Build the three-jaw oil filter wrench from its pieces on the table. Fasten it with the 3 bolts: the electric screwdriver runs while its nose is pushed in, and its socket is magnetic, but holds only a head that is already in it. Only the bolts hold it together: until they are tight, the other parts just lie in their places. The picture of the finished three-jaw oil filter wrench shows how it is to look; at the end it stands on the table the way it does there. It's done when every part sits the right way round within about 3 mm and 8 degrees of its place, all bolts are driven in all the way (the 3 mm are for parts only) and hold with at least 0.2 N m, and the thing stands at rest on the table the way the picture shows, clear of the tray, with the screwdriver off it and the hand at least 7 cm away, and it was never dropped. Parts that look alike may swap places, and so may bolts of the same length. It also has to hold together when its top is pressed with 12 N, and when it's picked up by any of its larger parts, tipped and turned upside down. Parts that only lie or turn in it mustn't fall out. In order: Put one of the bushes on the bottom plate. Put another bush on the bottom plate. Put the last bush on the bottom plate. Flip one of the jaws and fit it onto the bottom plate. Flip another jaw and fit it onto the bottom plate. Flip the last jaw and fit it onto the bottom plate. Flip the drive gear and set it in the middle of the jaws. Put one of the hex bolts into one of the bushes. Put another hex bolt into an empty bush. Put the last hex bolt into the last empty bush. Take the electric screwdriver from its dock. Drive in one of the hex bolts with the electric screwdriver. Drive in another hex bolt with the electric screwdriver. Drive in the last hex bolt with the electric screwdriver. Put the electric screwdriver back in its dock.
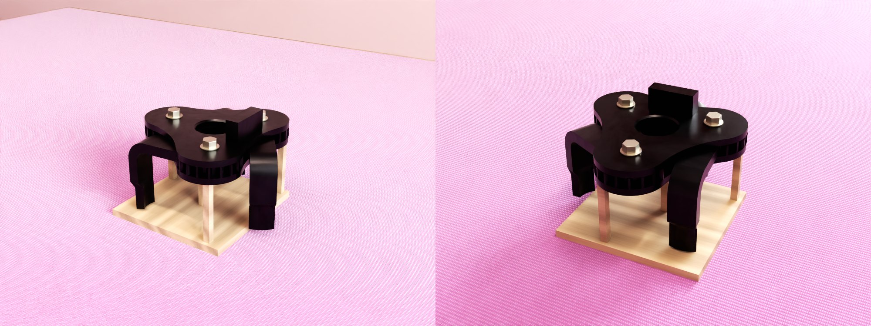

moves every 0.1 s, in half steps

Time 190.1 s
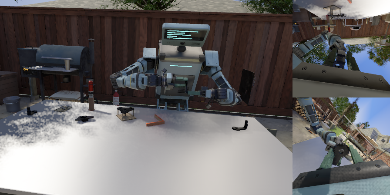C516 R569559555600500499499418443049e451570600 L571575551400500501499474403034e672597608

R494502501500500502500 L542500500
R488506501503500506500 L558500501e536488521
R476510502505500512500 L576502499
R464514501508500517500e471456511 L590504496500500498505
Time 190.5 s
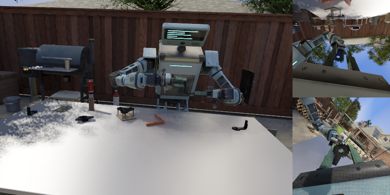C516 R566561556600505499503419441049e449567601 L583575551400501501499474404034e680595612

R450518500510502523500 L590512494503500490500
R438522501511502529500 L584516493506500477500
R422530501513502537500 L578522493511498461500
R408534502518504543500 L576528493514498449504
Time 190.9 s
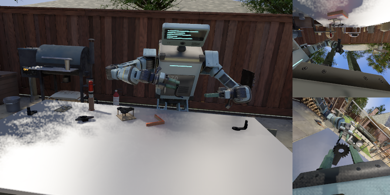C516 R553566556596527499519427434049e441555606 L602578550401517500496479402039e691587616

R400534503518508547500 L580530493515496442500
R396536503518508549500e471446537 L587530490513494443504
R394536503516510549500 L593532490513492443500
R392534502517512551500 L597534489513492443503
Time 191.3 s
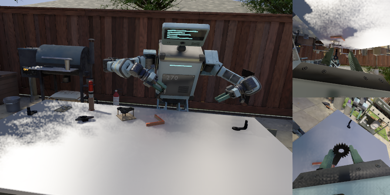C516 R530574557581559499537447424049e434544615 L620585548417556500494492401047e700571615

R388534502517514551500 L599532489511490443500
R386534502515514551500 L601528487509490443504
R386534504513514551500 L599526489509488441500
R386536504511516551500e492482519 L599526489507488441503
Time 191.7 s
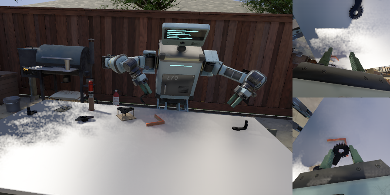C516 R506582557553585500544472415049e431539620 L642592545448586501500501400054e702562613

R388534504509518551500 L599526489505486443500
R394532503509518551500 L597522489503486446500
R406532502506518550500 L585520490502488452500
R420528499504518546500 L567516490500490460503
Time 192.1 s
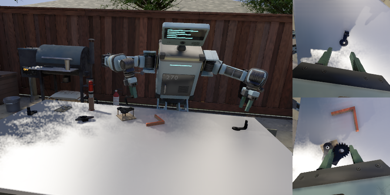C516 R483589558519598500538493408049e430537623 L663596543485599500512501401057e703558612

R436528500501514536500 L544512494502494472500
R452528500500508524500 L526506496500498482500
R462534501 L512504499
R472540500 L502502500500500498500
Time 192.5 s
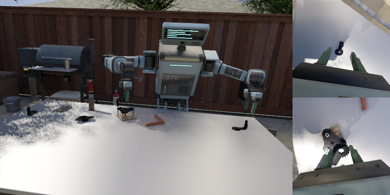C516 R471596558500600500532500405049e430539624 L670598542500600500515500401060e702557611

R486548499 L500500500
R496552498e502506496
R502548500 L500500500
R502538502
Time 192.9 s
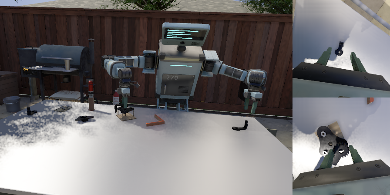C516 R469606558500600500532500405049e429541624 L670598542500600500515500401060e702558611

R500526502
R500516500
hold
hold
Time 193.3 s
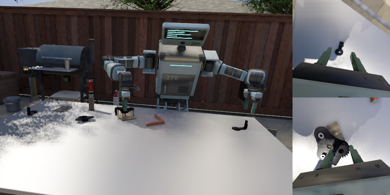C516 R469611558500600500532500405049e430542623 L670598542500600500515500401060e702558611

hold
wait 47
R500500500
R500500500500502502500
R500502500500504502500
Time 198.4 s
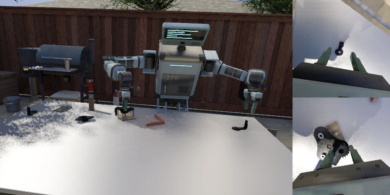C516 R469611558500600500531500405049e430542623 L670598542500600500515500401060e702558611

R502502500500506500500
R502502500500506500500
R500502500500506500500
R500502500500506500500
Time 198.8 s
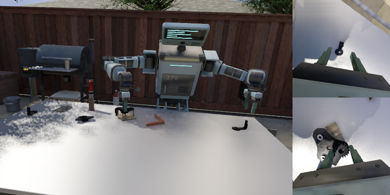C516 R469612558500600500527500404049e430542623 L670598542500600500515500401060e702558611

R500502500500506500500
R500502500500504500500
R500502500
R500504500500502502500
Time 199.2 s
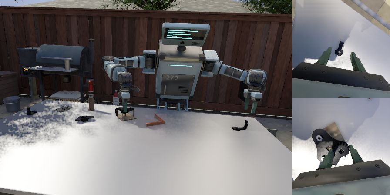C516 R469612558500600500524500403049e430542623 L670598542500600500515500401060e702558611

R500506500
R500506500500500500500
R498506500
R498506500
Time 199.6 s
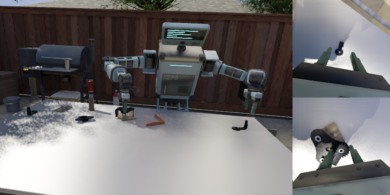C516 R469614558500600500524500403049e430543623 L670598542500600500515500401060e702558611

hold
hold
hold
R500500500
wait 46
R502498500
hold
hold
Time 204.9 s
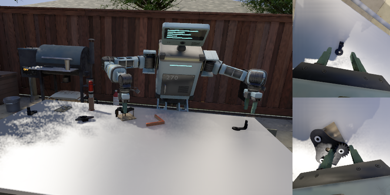C516 R469614558500600500524500403049e430543623 L670598542500600500515500401060e702558611

R500500498
hold
R500500500
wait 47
R500500500500500500514
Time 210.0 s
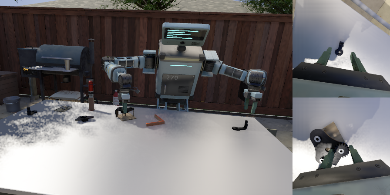C516 R469614558500600500524500403049e430543622 L670598542500600500515500401060e702558611

R500500500500500500508
hold
hold
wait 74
R500492500 L500506500
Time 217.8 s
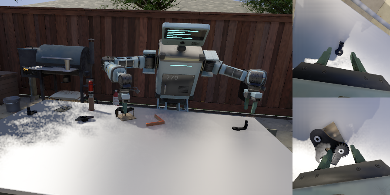C516 R469614558500600500524500403057e430543622 L670598542500600500515500401060e702558611

R500482500 L500514500
R504464500 L500526500
R510448497500500500504 L500536498
R524442494499502492500 L500542496
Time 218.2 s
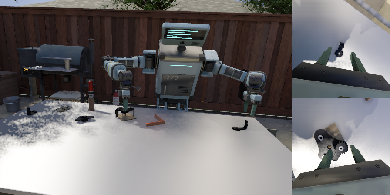C516 R470607558500600500524500403058e430541623 L669603542500600500515500401060e702559611

R539446492500504480504 L500544498
R547454492501508464500 L498532500
R549462492502510452503 L498520500
R547462492503512446500 L498510500
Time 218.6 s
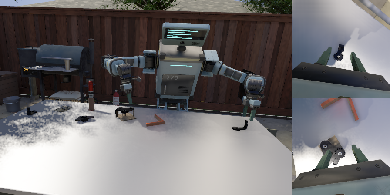C516 R480597556524597499518495402065e429540624 L669611542500600500515500401060e702562612

R551458489505512443504 L500504500
R555456489505510443500e497500506
R557454489505508445500 Le504492500
R549456490506508453500
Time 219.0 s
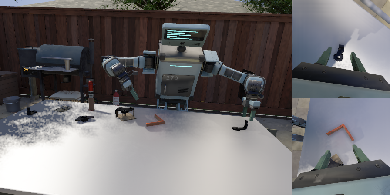C516 R492587554561579500508493401069e429541625 L669612542500600500515500401060e702562612

R539464490505506461503
R528480494504504474500
R518486496503502484500
R508492499501502492500
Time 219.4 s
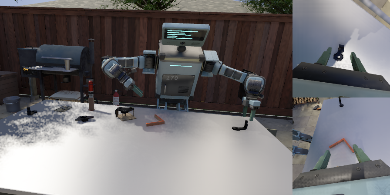C516 R498582552576564500503495400072e429542625 L669611542500600500515500401060e702561612

R502498500
hold
hold
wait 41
L500500500500500500496
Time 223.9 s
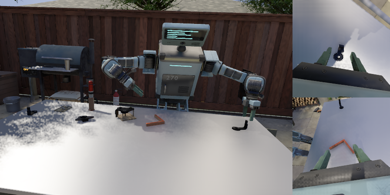C516 R498581552577564499503495400072e429542625 L669611542500600500515500401060e702561612

L500502500
L500504500500500500489
L500508500
L500510498500500500487
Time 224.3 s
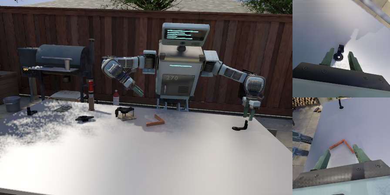C516 R498581552577564499503495400072e429542625 L669612542500600500515500401045e702561612

L500512500
L500516500
L500528500
L498538498
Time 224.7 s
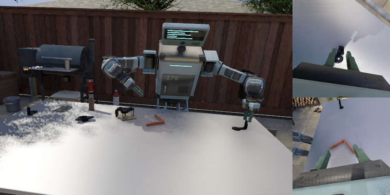C516 R498581552577564499503495400072e429542625 L669616541500600500515500401032e701563612

L498542500
L498542500
L500532500
L500522500
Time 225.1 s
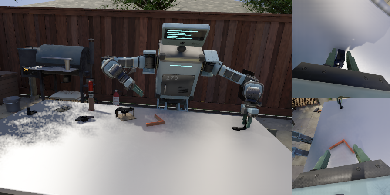C516 R498581552577564499503495400072e429542625 L669624541500600500515500401032e700566612

L502510500
hold
hold
L500500500500500500468
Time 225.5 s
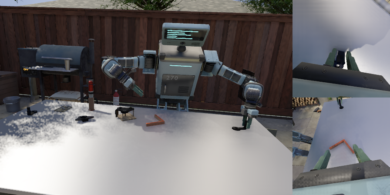C516 R498581552577564499503495400072e429542625 L669626541500600500515500401032e700567612

hold
hold
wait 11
R504498500500500498500 L500496500
R512496499501500494500 L498492500
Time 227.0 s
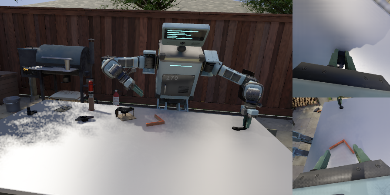C516 R499581552578563499503495400072e429542625 L669626541500600500515500401020e700567612

R528490498501502488500 L498480500
R548482496502502482500 L500468502
R566474496504502476500 L500456502
R580468495505504467500 L496452500
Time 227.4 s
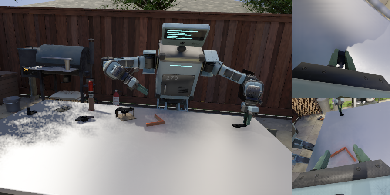C516 R508578551585553499501497400072e430544622 L669620542501600500515500401020e701565612

R588464492507504461500 L484452501500500502500
R593462490509504461500 L468454505500498504500
R598460491508502459500e523526460 L451458508501494516500
R596460494508502455500 L439464511501486534500e507494505
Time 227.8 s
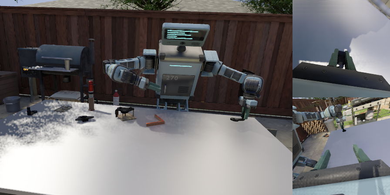C516 R529569550597526500499503400072e434549615 L663610543496600500517501401020e701563611

R594464492508502457500 L425466515504482548500
R592466492507502465500 L411462516505480554500
R582476493504502478500 L401460519509480555500
R568484496 L397456521511480555500
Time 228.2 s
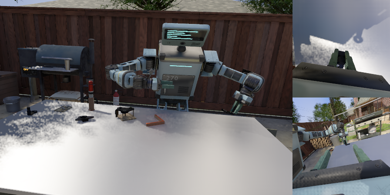C516 R548562548600501499499509400072e442557606 L644602546460591501528513405020e702564613

R552492499500500498500 L395454521511480555500
R534498501 L393454521513482555500
R518500500 L393454519515484555500e490526505
L393454519517486555500
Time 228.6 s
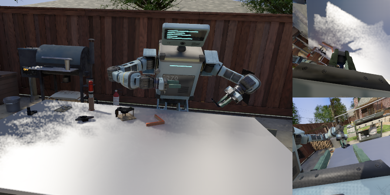C516 R557561548600500499499509400072e445558601 L622592551427568501531534411020e701569615

L395454519519488555500
L396454523519490555500
L399452521519490557500
R500500500 L405456518521492556500
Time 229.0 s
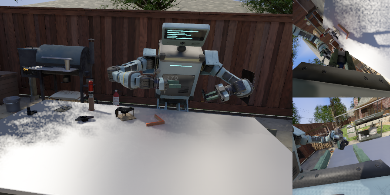C516 R557561548600500499499509400072e446558601 L599582555406534502519557420020e696580616

L415462516521494552500
L425466513518498545500
L433472510513500531500
L435480510505500516500
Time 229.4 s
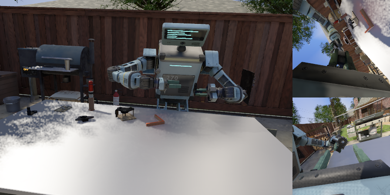C516 R557561548600500499499509400072e446558601 L583575558400502502500571429020e685592615

L441488509
L452494504
L468498501
L480498500
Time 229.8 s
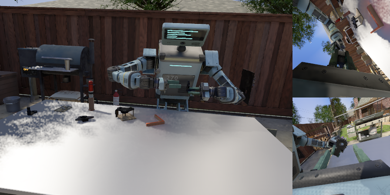C516 R557561548600500499499509400072e446558601 L572573559400500502499571430020e680594611

L488498501
hold
hold
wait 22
R500500500500500500497
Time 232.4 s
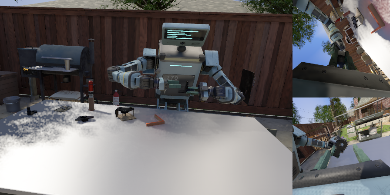C516 R557561548600500499499509400072e446558601 L570573559400500502499571429020e679594610

R506500499500500500507
R516500499500500500490
R528502500
R538502499498502500500
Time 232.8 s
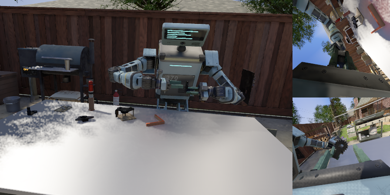C516 R561562547600500499499509400071e447559599 L570573559400500502499571429020e679594610

R538502501e518498480
R532500501500502500494
R524498500
R518500500
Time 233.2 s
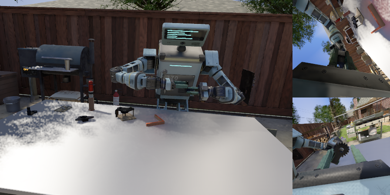C516 R568562548600500498498508400059e451559596 L570573559400500502499571429020e679594610

R512500501
hold
R500500500
R498500500500500500460
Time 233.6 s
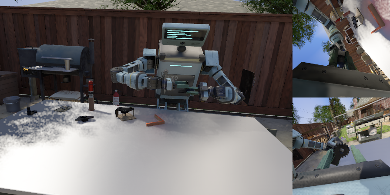C516 R569562548600500498498508400059e452559595 L570573559400500502499571429020e679594610

R498500500500500500460
R500500500500500500460
R500500500500500500490
R500500500500500500490
R500500500500500500490
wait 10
L500500500500500500514
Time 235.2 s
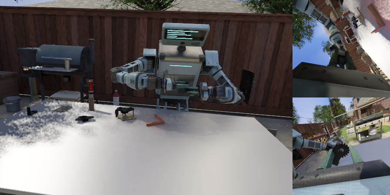C516 R569562548600500498498508400049e452559595 L570573559400500502499571429020e679594610

hold
hold
hold
hold
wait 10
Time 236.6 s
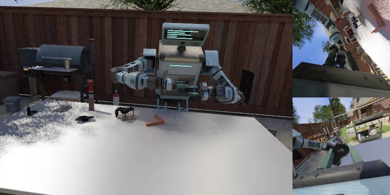C516 R569562547600500498498508400049e452559595 L570573559400500502499571429034e679594610

R498500502502500502500 L504500500
R492500503504500504500 L512500501
R484504503507500505500 L528500500
R475508508513500511500 L544500500
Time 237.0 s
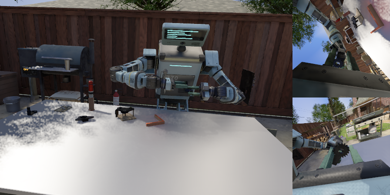C516 R567562548600503498498511401049e450557596 L573573559400500502499571430034e681594611

R463514511520502516500 L558498499
R449516513524502522500 L568498500
R435520516529504528500 L572490500
R425522517535508531500 L572474502
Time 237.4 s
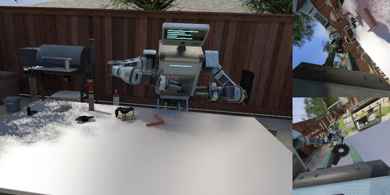C516 R556566551598520498493527404049e443546601 L588572559400500502499571429034e688591618

R415524520539510535500 L560466503488500499506
R410528524540512539500e466430549 L542466502466500499500
R406530526540518541500 L530468501450500500505
R404530525540522541500 L528466502446500501500
